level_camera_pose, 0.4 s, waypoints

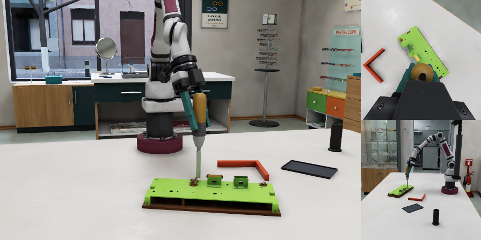R 52 201 915, 27 92 -28, -73 0 -68, 35. Camera 385, 0 20 98, 100 -1 0
R513550479527592472427500432035

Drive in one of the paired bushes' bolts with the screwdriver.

R512550480525593472426500433001
